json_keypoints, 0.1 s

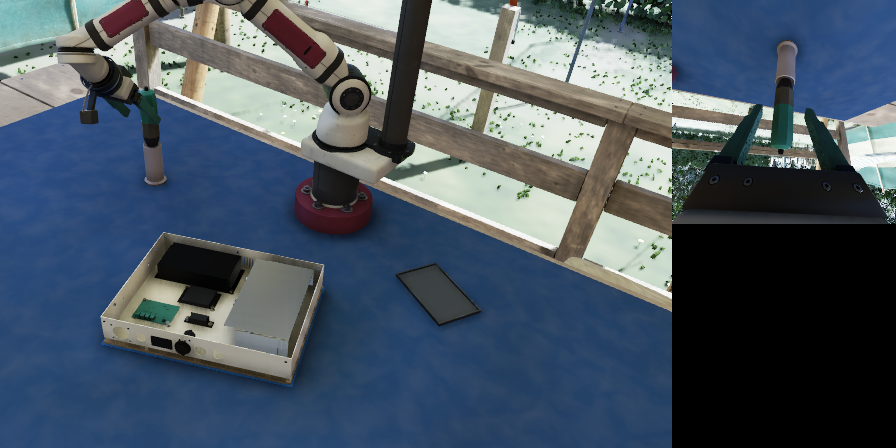R 193 -371 178, -62 -15 -77, 23 -97 0, 62. Camera 969 546 768, -71 -39 -58, -54 84 9
{"arm": {"points": [267.3, -352.5, 270.3, 183.1, -331.2, 178.0, 202.2, -410.7, 178.4]}}

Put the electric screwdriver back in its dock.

{"arm": {"points": [269.5, -353.0, 274.0, 185.1, -331.6, 181.8, 204.2, -411.1, 182.1]}}
